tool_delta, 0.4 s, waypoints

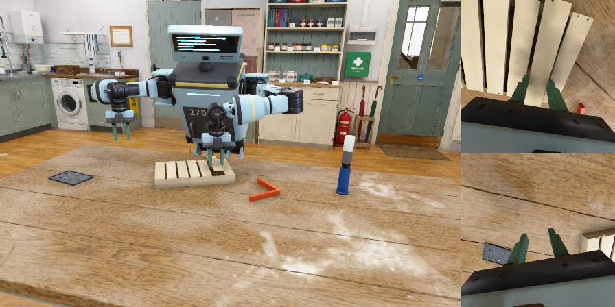R -477 360 1321, 0 100 0, 98 0 21, 41. L -51 422 1186, 0 100 2, 98 0 22, 36. Base. Camera 491, 1 31 95, 100 -2 0

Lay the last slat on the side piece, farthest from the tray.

R500500500 L497499516500500500465 B500500500
